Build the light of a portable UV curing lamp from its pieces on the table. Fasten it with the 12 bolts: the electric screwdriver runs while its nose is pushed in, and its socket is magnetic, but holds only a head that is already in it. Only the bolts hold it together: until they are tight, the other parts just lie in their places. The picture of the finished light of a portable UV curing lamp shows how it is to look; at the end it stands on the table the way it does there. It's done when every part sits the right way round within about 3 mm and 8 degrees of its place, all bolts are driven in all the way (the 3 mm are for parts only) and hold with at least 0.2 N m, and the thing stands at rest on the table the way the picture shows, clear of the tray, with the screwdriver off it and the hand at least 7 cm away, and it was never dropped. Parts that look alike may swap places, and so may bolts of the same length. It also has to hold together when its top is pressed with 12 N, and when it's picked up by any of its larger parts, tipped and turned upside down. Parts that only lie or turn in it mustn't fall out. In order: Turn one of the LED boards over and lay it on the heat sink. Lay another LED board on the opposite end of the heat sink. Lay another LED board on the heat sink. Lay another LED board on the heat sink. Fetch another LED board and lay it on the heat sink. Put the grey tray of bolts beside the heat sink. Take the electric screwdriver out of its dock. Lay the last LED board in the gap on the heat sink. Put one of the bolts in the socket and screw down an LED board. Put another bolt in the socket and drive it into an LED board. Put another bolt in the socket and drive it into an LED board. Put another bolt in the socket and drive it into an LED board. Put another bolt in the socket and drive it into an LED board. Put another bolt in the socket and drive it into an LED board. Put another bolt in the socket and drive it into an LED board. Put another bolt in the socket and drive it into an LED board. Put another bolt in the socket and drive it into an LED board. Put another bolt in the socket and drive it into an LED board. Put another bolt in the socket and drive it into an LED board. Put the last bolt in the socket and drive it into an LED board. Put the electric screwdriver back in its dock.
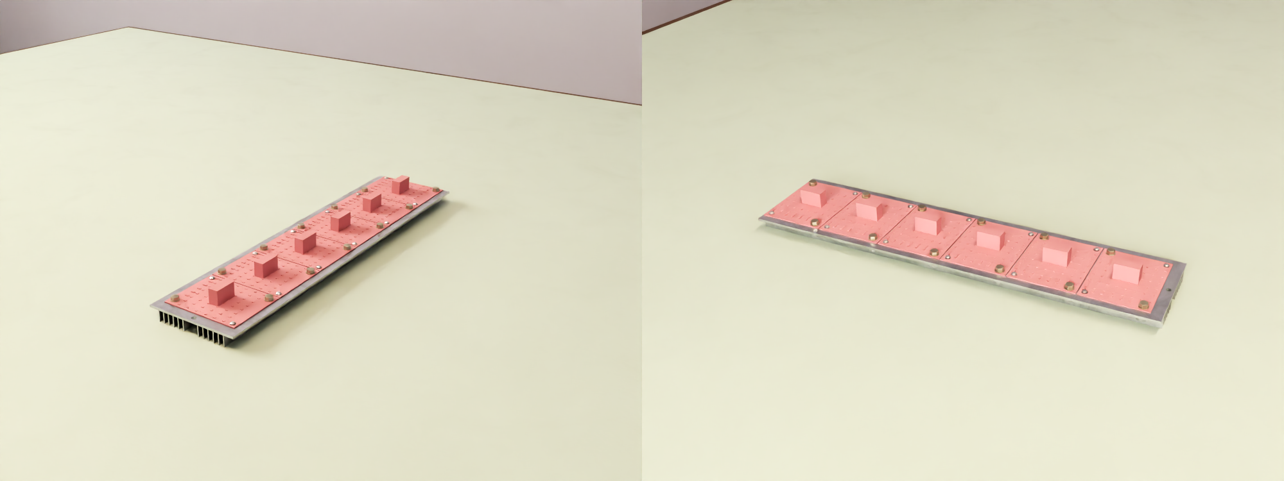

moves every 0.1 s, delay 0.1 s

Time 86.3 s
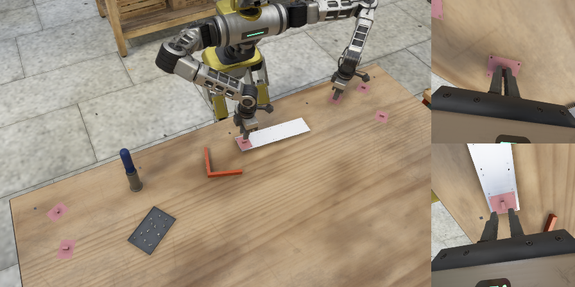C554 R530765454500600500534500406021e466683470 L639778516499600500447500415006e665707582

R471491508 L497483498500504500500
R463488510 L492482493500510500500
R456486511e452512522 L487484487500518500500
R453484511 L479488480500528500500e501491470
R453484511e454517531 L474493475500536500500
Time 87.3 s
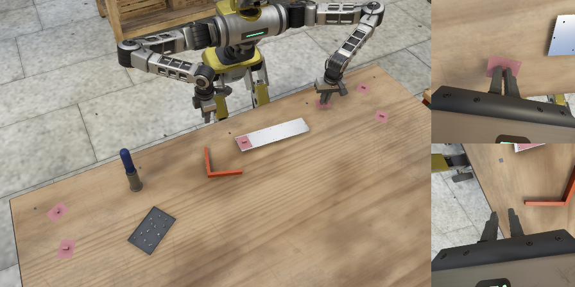C554 R493753464500600500534500406021e427697493 L617767497500600501400500502006e661698554

L466500470499546500500
L467500470499546500500
L467500472500545500500
L471501475500541500500
L475504479500535501500
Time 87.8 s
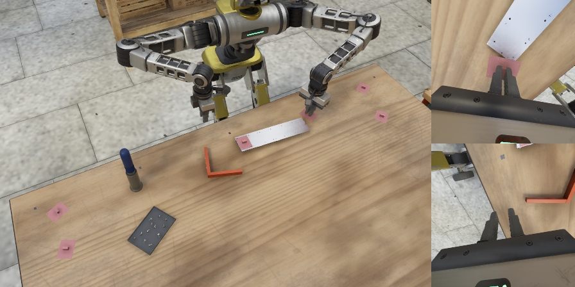C554 R492752465500600500534500406021e426697494 L598767482501600501436500577006e650697532

L482509485500526501500e485503482
L488510490499516500500
L495509495499508500500
L499507499
hold
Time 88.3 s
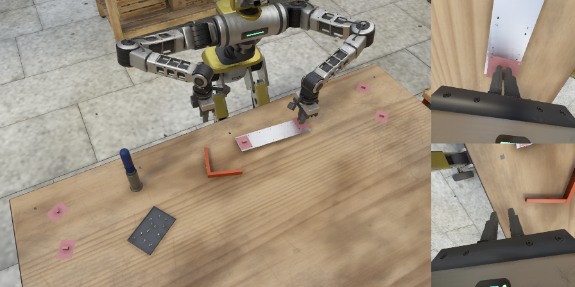C554 R492752464500600500534500406021e426697494 L591772476500600500466500594006e643699523

L500501500
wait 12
L500501499
L499503499
L499505499
L499506499
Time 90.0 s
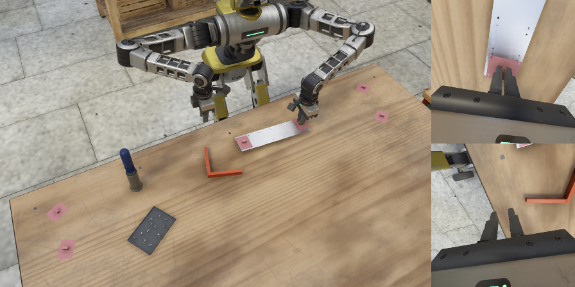C554 R492752464500600500534500406021e426697494 L591773475500600500466500594006e643700522

L499505499
L500504499
L500504499
L500504500
L500503500
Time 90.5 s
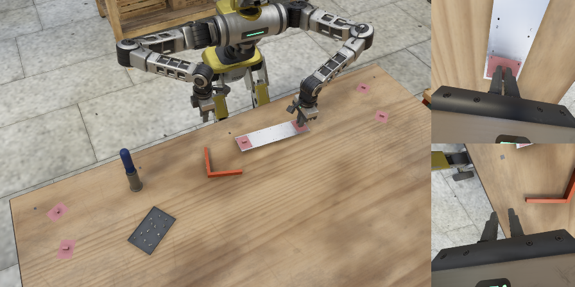C554 R492752464500600500534500406021e426697494 L591775475500600500466500594006e642701522

L500503500
L500503500
hold
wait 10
L500502500500500500515
hold
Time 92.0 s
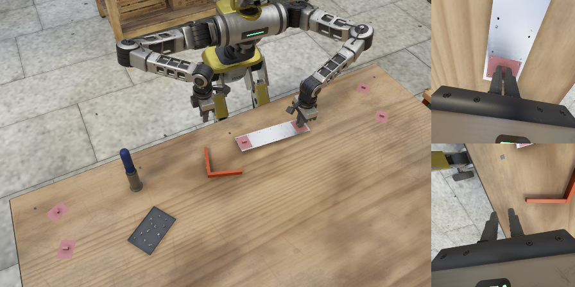C554 R492752465500600500534500406021e426697494 L591776475500600500466500594006e642702521

hold
hold
hold
L500499500
L500496500
L500491500
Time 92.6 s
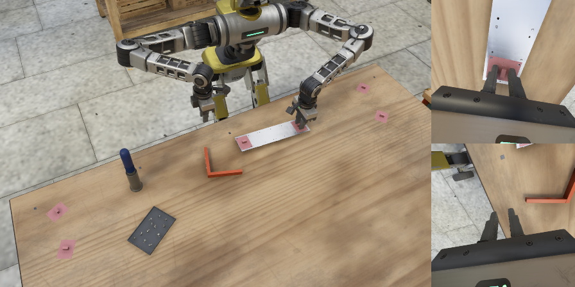C554 R492752464500600500534500406021e426697494 L591777475500600500466500594021e642702521

L500486500
L499483500
L500482500
L500485500
L500490500
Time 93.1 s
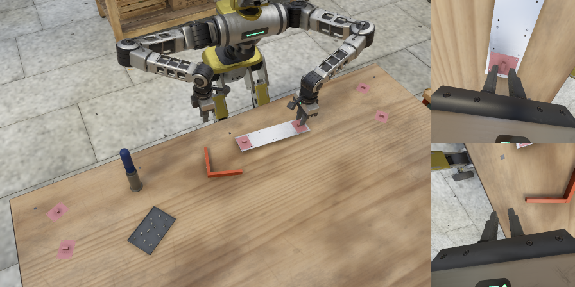C554 R492752464500600500534500406021e426697494 L591769475500600500466500594021e643698522

L500495500
hold
L500500500
hold
hold
L500500500
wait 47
L505500501500497500500
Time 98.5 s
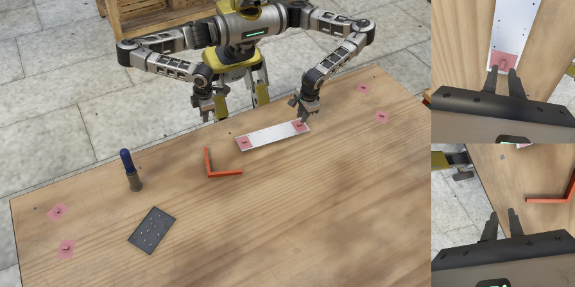C554 R492752464500600500534500406021e426697494 L591766475500600500466500594021e643697523

L511500502500493500500
L520499503500486500500
L529499505500479500500
L538499507500472500500
L544499508500468500504
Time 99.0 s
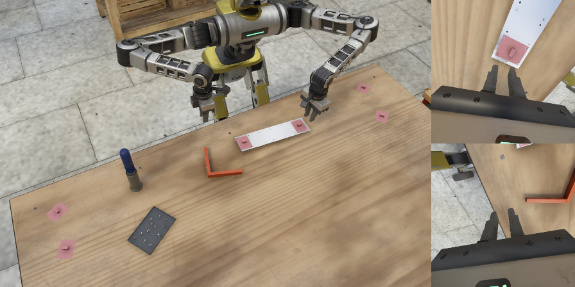C554 R492752464500600500534500406021e426697494 L601766477500600500443500582021e647697528

L548499508500466500500e518498529
L549498507500466500497
L548498508500466500500
L547499509500466500500
L548498508500466499500
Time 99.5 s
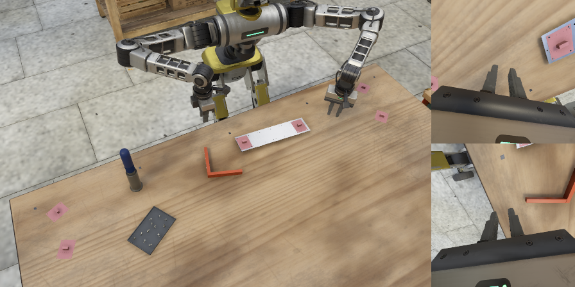C554 R492752464500600500534500406021e426697494 L627765481499600500405499532023e657697543

L548497508500466499500
L548498508500466500500
L548500508500466500500e505501516
L548500507501466500500
L548498507500466500500
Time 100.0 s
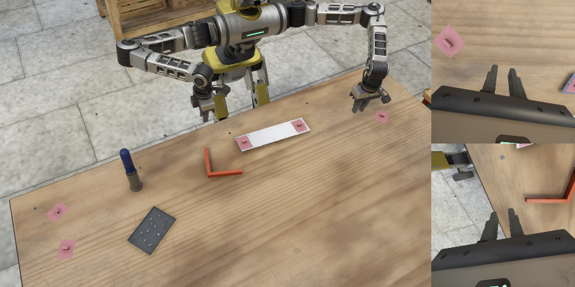C554 R492752464500600500534500406021e426697494 L653765485499600500405499468023e662699555

L548498508500466499500
L548499508500466499504
L542502507500470500500
L536505506500475500500
L525507505500482499500
